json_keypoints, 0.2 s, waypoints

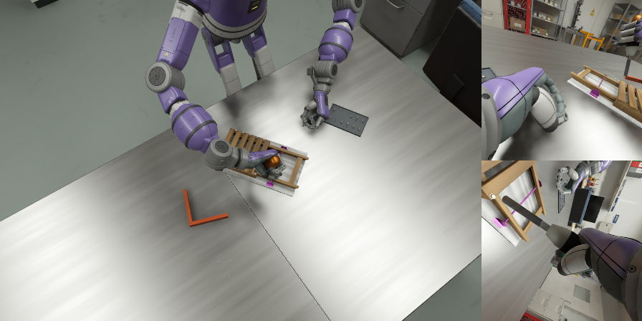R 608 -280 151, 87 23 -45, -28 96 -6, 0, tips 35 62 103, 20 36 70, 5 35 69, -9 32 64. L 432 -36 16, 0 -77 -64, -100 4 -5, 0, tips 18 -40 106, 19 -54 107, 7 -45 63, -10 -43 56. Base. Camera 899 -590 1100, -39 22 -89, 55 84 -3
{"right": {"points": [504.3, -306.8, 205.0, 611.0, -289.3, 152.0, 605.3, -270.2, 150.7], "thumb": [35.1, 62.0, 103.5], "index": [19.7, 36.2, 69.6], "middle": [5.1, 35.3, 69.0], "ring": [-8.8, 31.8, 64.4]}, "left": {"points": [432.0, 55.4, 92.7, 421.7, -36.1, 15.0, 441.6, -36.9, 16.0], "thumb": [18.3, -40.2, 105.7], "index": [19.3, -53.8, 107.0], "middle": [6.6, -45.3, 62.8], "ring": [-9.8, -42.7, 56.3]}, "base": [0.0, 0.0, 0.000]}

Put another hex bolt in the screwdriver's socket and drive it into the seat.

{"right": {"points": [504.3, -306.8, 206.2, 610.7, -289.5, 152.5, 605.0, -270.3, 151.3], "thumb": [34.3, 64.2, 102.2], "index": [21.0, 46.3, 56.6], "middle": [4.7, 45.3, 58.0], "ring": [-10.1, 43.5, 52.1]}, "left": {"points": [431.8, 55.2, 92.7, 421.5, -36.3, 15.1, 441.4, -37.2, 16.0], "thumb": [18.5, -43.8, 103.9], "index": [19.3, -51.0, 105.6], "middle": [6.6, -45.2, 63.0], "ring": [-9.8, -42.0, 57.0]}}
